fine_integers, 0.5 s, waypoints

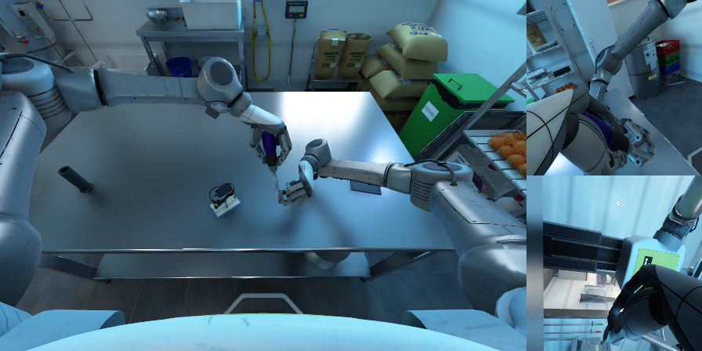R 440 -49 131, -39 88 -29, -88 -25 41, 0, tips 19 47 122, 20 57 124, 7 47 72, -11 45 64. L 493 -23 259, -30 -11 -95, 7 99 -14, 20, tips 16 -33 133, 26 -70 135, 8 -68 134, -12 -46 60. Base. Head 0 52. Camera 132 0 653, 61 0 -79, 0 -100 0
43994,-4926,13123,-15608,16003,15544,0,1911,4703,12183,1992,5722,12430,718,4740,7190,-1082,4494,6383,49307,-2342,25859,-1254,-28375,1855,2004,1572,-3259,13289,2622,-6986,13462,779,-6781,13422,-1155,-4643,5988,0,0,0,-1,9081

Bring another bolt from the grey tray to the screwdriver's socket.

43981,-4919,13042,-15606,16001,15548,34,1908,4958,12030,2049,5204,12166,714,4741,7204,-1140,4520,6317,49213,-2330,25885,-680,-28343,1776,533,1072,-6859,11689,2317,-5066,12764,628,-5281,12720,-1157,-4645,5981,-2,4,-7,-31,9071
